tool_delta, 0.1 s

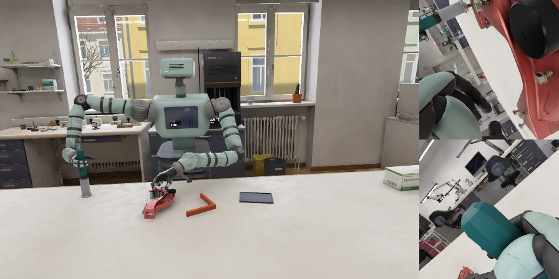R -574 334 1105, 98 0 -20, -20 12 -97, 32, tips 13 15 105, 18 60 106, 3 58 105. L -230 431 967, -18 41 -90, 98 -1 -20, 7, tips 15 -26 90, 15 -54 91, 5 -37 62. Base. Camera 515, -1 22 98, 100 3 0

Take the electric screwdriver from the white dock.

R500500500500500500491t500505500i500494500m500495500 L500500500500500500501t500500500i500500500m500500500 B500500500
